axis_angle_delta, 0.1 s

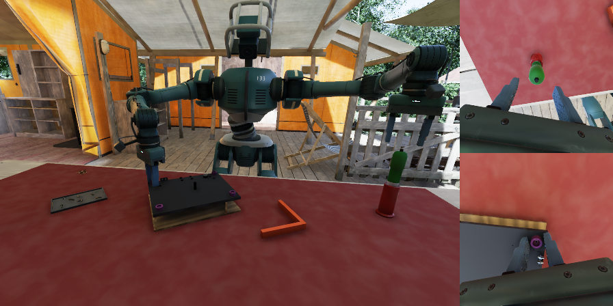R 516 -286 64, 0 1 -100, -64 -77 -1, 27. L 501 462 237, -1 0 -100, -42 -91 0, 61. Base. Camera 1134 43 370, -95 -11 -30, -12 99 2

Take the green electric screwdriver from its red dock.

right position: 0.0 0.0 0.0; rotation: 0.11 0.94 0.33 0.1
left position: 0.0 0.0 0.0
base: 0.0 0.0 0.0
